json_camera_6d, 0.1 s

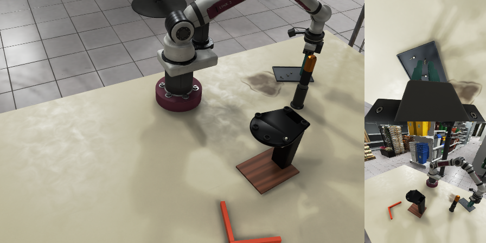R 480 -202 1440, -2 72 69, -42 62 -66, 12. Camera 871, 2 -72 -69
{"arm": {"position": [0.480, -0.202, 1.440], "rotation": [0.905, 0.310, -0.291, -0.424, 0.619, -0.661], "gripper": 0.012}}

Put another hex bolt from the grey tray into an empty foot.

{"arm": {"position": [0.472, -0.199, 1.448], "rotation": [0.905, 0.310, -0.290, -0.424, 0.619, -0.662], "gripper": 0.012}}
